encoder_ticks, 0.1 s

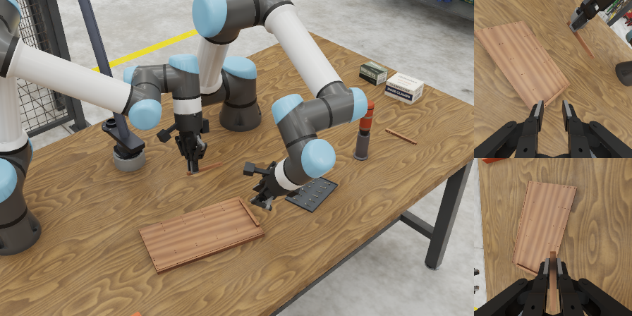R joints 56 10 109 120 110 -33, 311 34 163, 29 -20 -94, -96 0 -29, 9. L joints 16 31 77 71 76 52, 518 93 158, -63 -6 -77, -53 77 37, 30. Camera 1312 -627 1140, -60 49 -63, 65 76 -2
2681,2165,3292,3408,3304,1677,9,2227,2402,2925,2856,2917,2644,30

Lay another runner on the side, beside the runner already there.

2704,2205,3272,3459,3410,1569,0,2192,2418,2914,2779,2858,2730,30
